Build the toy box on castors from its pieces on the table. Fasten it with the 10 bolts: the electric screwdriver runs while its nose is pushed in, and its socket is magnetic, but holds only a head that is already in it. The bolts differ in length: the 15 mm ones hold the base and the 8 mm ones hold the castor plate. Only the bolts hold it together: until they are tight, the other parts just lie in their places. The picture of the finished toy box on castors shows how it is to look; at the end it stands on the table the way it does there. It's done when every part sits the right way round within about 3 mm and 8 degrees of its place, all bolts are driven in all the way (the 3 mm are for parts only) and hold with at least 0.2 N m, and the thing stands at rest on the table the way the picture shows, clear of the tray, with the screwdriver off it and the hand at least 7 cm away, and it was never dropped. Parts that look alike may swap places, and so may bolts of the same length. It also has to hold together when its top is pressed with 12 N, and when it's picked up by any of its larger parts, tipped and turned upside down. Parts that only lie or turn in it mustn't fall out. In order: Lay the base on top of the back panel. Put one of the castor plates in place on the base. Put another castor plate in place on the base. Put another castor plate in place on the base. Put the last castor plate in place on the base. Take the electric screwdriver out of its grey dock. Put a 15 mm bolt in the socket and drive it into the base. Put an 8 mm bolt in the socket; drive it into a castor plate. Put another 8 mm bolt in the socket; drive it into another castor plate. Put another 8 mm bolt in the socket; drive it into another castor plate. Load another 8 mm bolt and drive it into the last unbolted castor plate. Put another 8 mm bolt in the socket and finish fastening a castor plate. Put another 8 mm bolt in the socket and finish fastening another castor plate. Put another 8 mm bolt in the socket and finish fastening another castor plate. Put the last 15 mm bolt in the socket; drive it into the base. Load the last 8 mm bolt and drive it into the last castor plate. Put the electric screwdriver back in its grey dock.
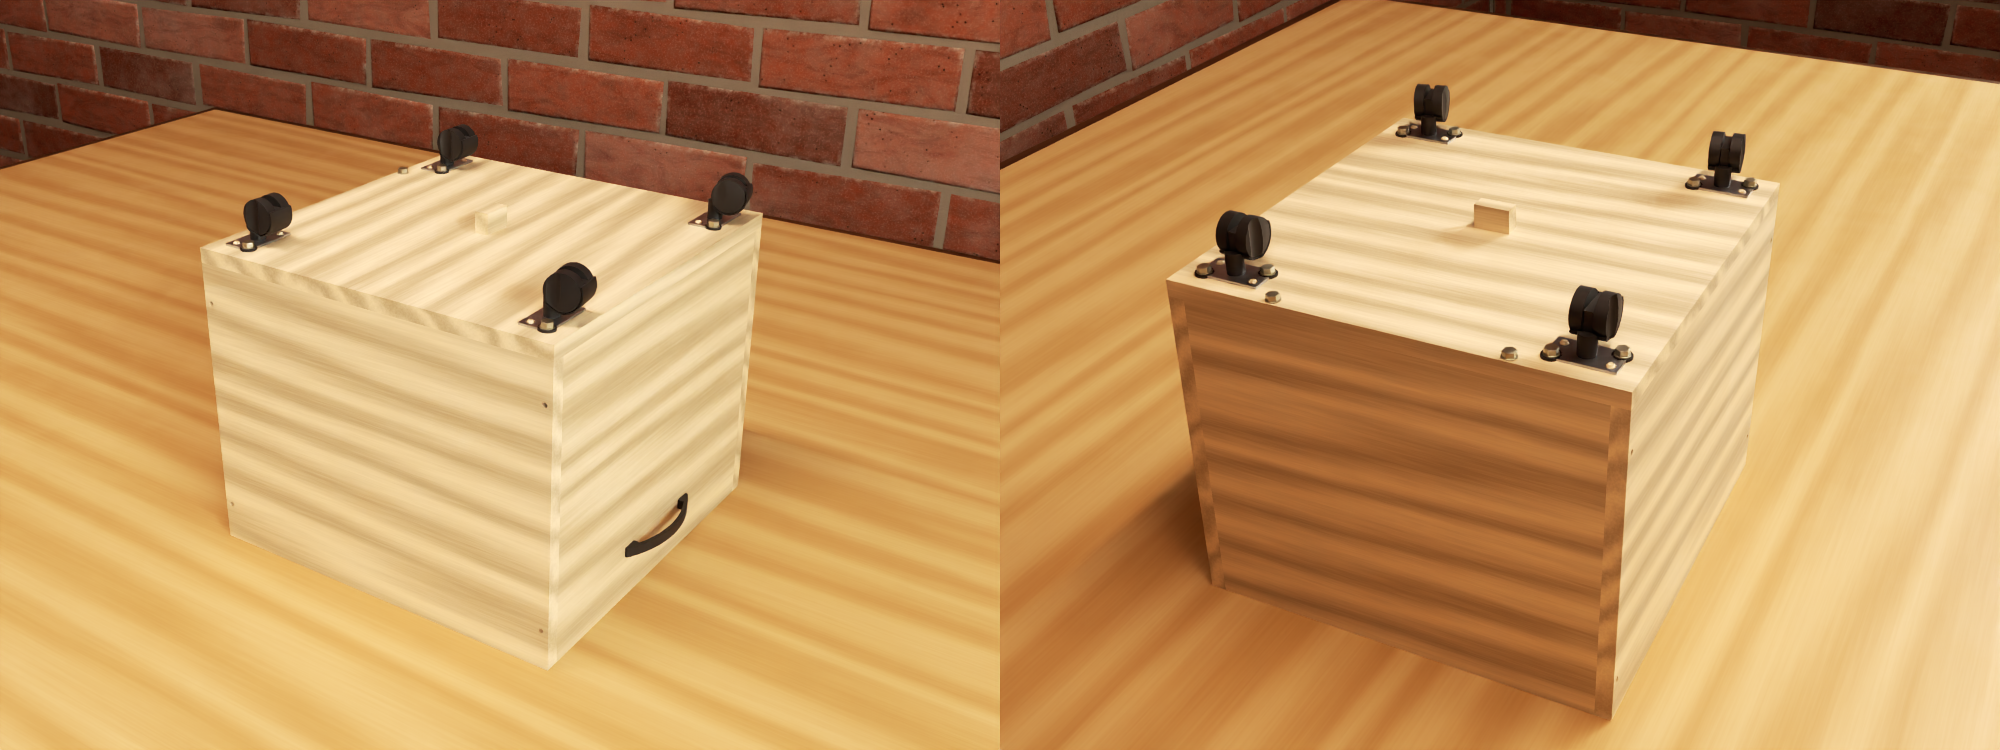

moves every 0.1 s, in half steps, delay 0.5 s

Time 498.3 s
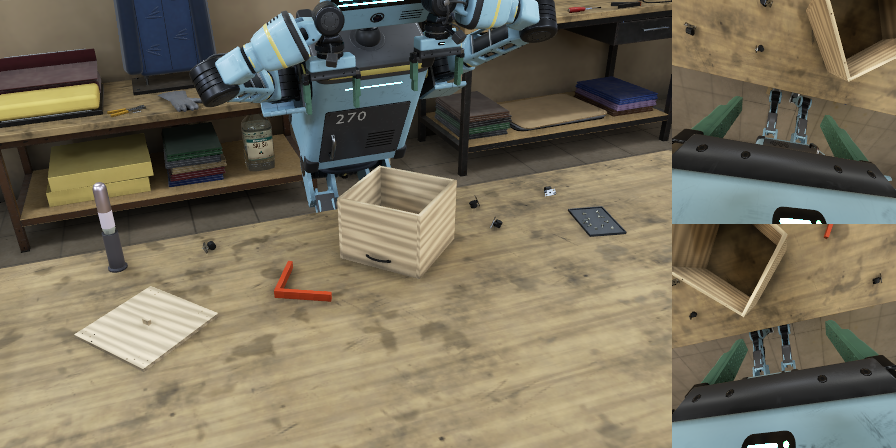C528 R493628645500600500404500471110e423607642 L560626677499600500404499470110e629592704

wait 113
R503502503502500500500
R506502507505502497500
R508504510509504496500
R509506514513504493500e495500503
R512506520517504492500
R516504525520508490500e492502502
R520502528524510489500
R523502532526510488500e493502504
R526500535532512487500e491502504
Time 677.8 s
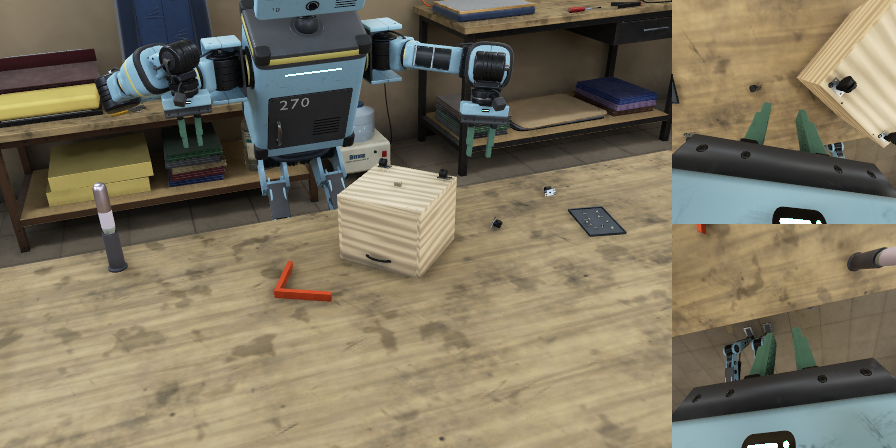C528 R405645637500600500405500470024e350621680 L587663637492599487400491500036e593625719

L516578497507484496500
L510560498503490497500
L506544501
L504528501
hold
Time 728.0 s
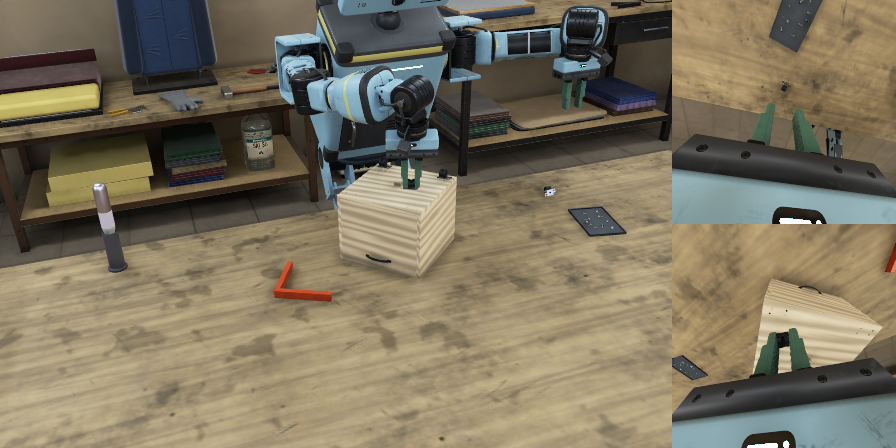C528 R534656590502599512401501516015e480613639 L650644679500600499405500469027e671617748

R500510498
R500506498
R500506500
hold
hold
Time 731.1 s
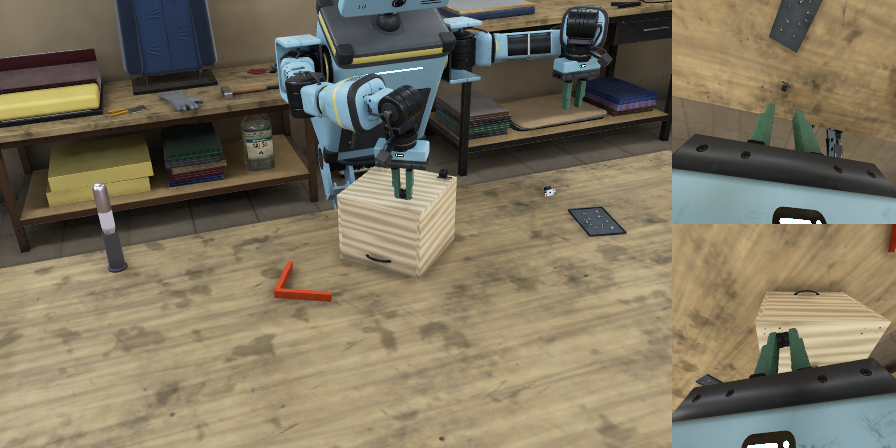C528 R531661588504599512404500529015e478616638 L651645679500600500405500469027e671619748

R505514497498500500500
R502510498
R500506498
R502504500
R502504502
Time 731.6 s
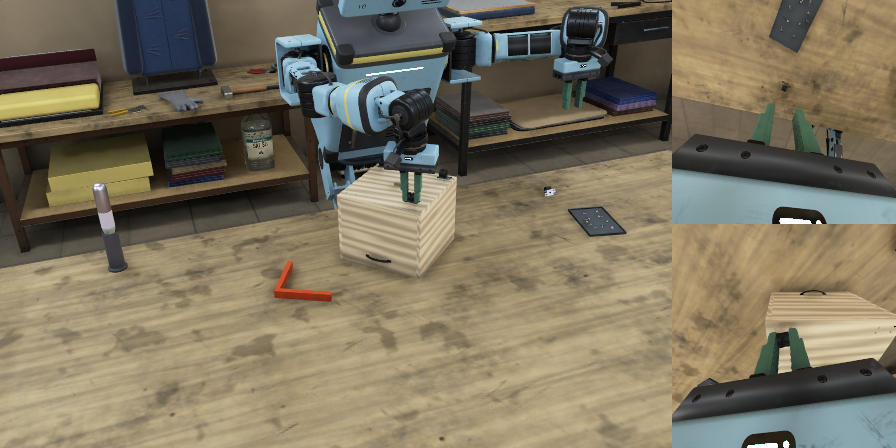C528 R536664586502599511405499530015e486617639 L651645679500600500405500469027e671619748

hold
R498502500
hold
R500502500
hold
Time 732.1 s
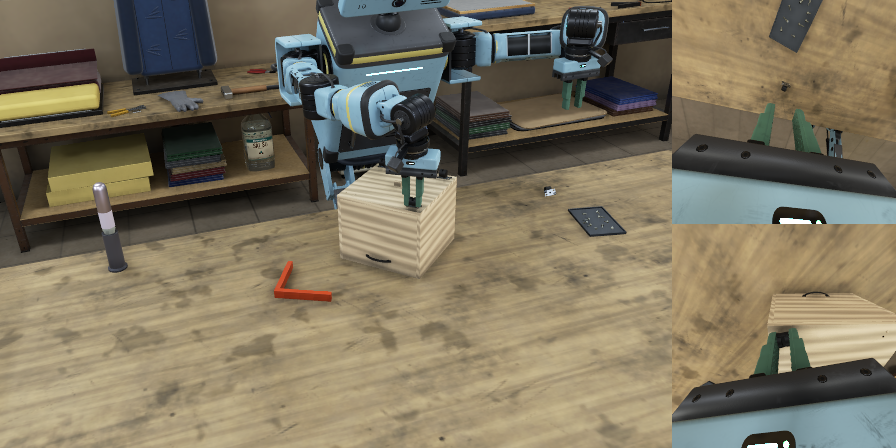C528 R537666586502599510404499530015e486618639 L651645679500600500405500469027e671619748

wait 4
R500500498
R502500498
R502500500
R502498502
R500500502
R498500502
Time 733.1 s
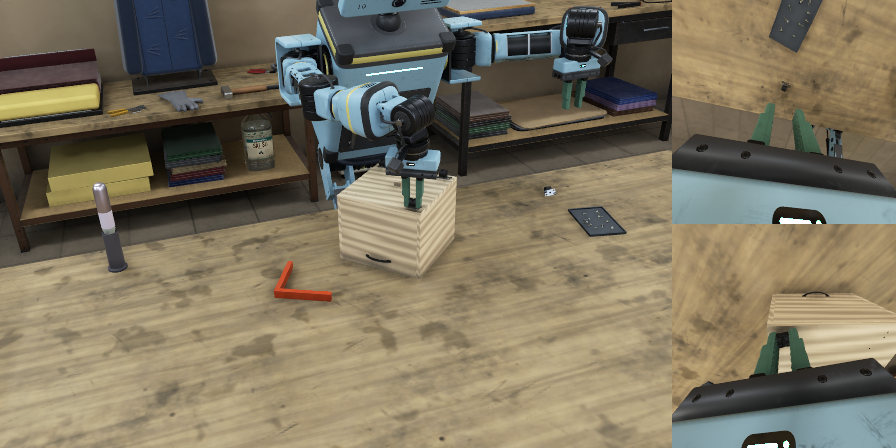C528 R536666586502599510404499530015e486618639 L650645679500600500405500469027e671619748

R497500503
R496500501
R498500498
R501500496
hold
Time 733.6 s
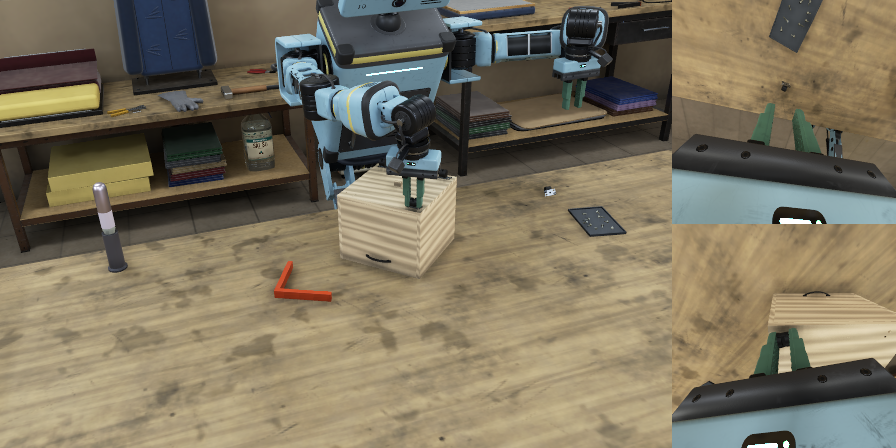C528 R537666586502599510404499530015e486618639 L651645679500600500405500469027e671619748

R502500502
R500500502
hold
hold
hold
